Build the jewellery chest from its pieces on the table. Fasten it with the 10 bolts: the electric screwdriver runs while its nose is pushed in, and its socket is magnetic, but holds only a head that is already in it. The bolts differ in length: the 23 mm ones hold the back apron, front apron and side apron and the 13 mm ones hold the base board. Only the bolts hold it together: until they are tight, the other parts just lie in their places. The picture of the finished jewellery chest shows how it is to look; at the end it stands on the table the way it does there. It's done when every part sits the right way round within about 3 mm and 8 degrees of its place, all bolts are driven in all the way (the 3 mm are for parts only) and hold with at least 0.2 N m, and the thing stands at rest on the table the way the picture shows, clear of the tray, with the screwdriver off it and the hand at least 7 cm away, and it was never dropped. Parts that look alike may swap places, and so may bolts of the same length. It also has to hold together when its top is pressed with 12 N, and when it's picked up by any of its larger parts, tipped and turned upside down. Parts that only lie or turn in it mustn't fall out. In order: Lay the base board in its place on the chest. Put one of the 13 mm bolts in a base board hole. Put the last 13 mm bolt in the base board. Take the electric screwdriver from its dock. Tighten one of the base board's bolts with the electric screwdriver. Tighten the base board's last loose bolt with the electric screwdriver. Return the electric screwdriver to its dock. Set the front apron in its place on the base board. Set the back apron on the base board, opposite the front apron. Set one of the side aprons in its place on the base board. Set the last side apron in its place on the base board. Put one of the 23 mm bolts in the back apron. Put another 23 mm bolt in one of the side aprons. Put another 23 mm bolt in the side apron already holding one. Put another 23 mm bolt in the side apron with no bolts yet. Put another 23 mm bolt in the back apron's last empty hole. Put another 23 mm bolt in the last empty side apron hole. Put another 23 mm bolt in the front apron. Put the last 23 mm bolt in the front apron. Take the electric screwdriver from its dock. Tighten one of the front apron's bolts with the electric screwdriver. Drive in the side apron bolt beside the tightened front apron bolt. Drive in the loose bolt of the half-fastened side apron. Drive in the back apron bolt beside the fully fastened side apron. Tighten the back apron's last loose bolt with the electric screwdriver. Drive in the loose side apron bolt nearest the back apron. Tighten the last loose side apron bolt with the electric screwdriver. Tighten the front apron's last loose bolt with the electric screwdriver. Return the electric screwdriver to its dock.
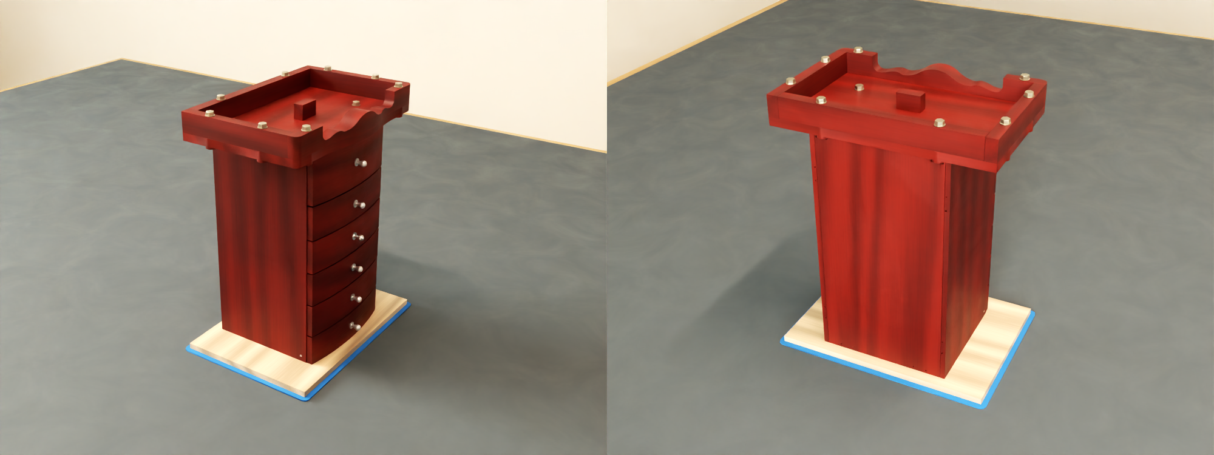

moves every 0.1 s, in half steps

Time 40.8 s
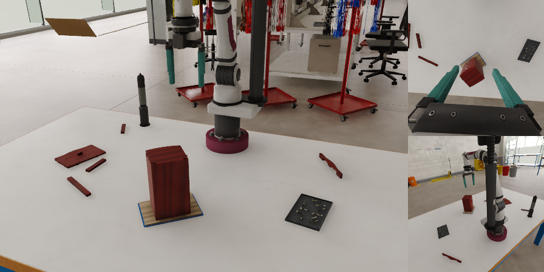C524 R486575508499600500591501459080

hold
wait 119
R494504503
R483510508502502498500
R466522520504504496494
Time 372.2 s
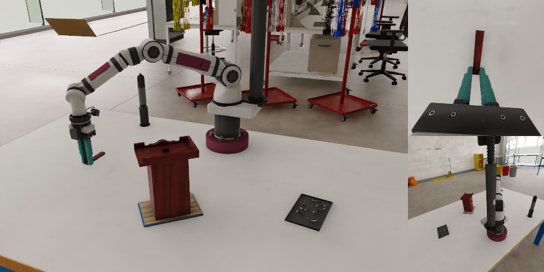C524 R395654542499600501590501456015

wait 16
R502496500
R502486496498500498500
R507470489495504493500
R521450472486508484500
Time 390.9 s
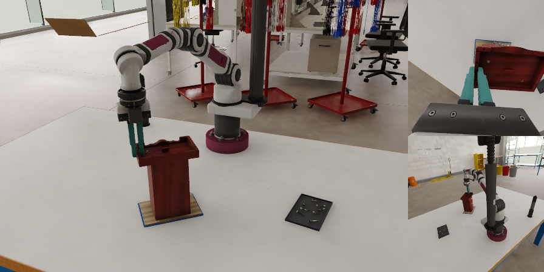C524 R453613475499600500596501528007

hold
hold
hold
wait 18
R502504500500500500514
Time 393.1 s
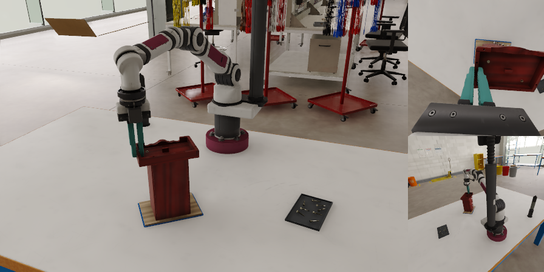C524 R453613475499600500596501528007

R502504500500500500509
hold
hold
hold
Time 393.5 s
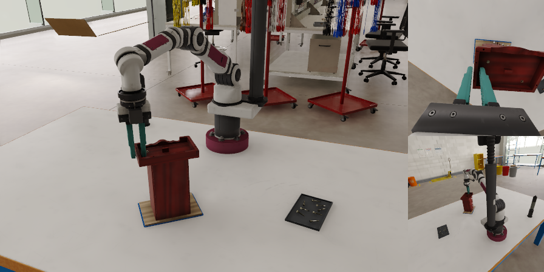C524 R453614475499600500596501528016

R498494500
R498488500
R500480500
R500474500
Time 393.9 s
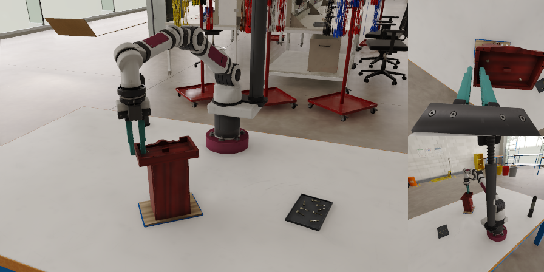C524 R453611475499600500596501528016

R500474498
R500480500
R500490500
hold
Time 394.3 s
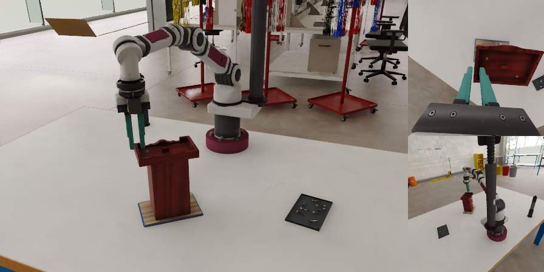C524 R453607475499600500596501528016

hold
R500500500
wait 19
R500502502
R500506504
R497506506
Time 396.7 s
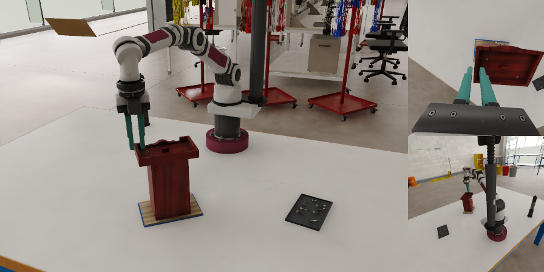C524 R453608476499600500596501528016

R500504504
R500502502
hold
hold
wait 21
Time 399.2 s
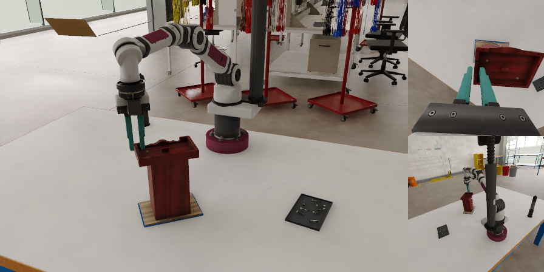C524 R453609476499600500596501528016

R500502496
R503504492
R503504492
R503502494
